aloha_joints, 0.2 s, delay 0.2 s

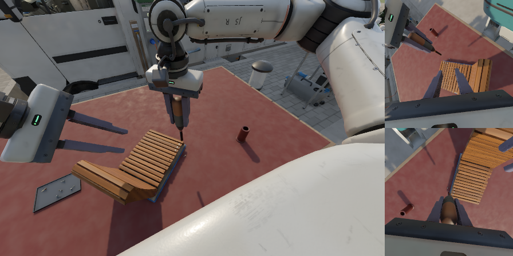R joints 108 33 -96 105 -74 90 -66, 421 -118 238, 0 0 -100, 67 74 0, 33. L joints 86 53 -73 120 -74 68 -55, 397 59 265, 6 -60 -80, -84 41 -37, 40. Torso joints 343. Base. Head -25 50. Camera 140 -33 548, 58 -27 -77, -42 -91 0
[1.509, 0.921, -1.274, 2.097, -1.291, 1.186, -0.964, 0.31, 1.889, 0.584, -1.671, 1.840, -1.297, 1.576, -1.159, 0.26, 0.343, 0.000, 0.000, 0.000, -0.438, 0.872]

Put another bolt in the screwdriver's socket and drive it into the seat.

[1.674, 0.831, -1.335, 2.046, -1.308, 1.601, -1.171, 0.31, 1.767, 0.620, -1.724, 1.892, -1.432, 1.484, -1.363, 0.00, 0.349, 0.000, 0.000, 0.000, -0.437, 0.872]
